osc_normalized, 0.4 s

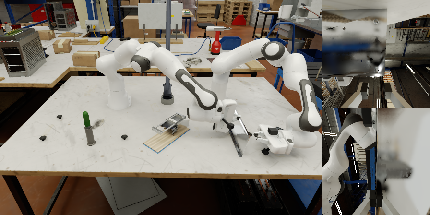R 435 390 144, 0 100 -10, 0 -10 -100, 1. L 574 455 118, -1 -100 7, 100 0 2, 26. Camera 1458 -22 805, -86 -1 -51, -2 100 0

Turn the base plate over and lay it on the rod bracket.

[0.000, 0.000, 0.015, -0.015, -0.002, 0.000, 1.00, -0.077, 0.138, 0.047, 0.292, -0.271, -0.011, -0.44]
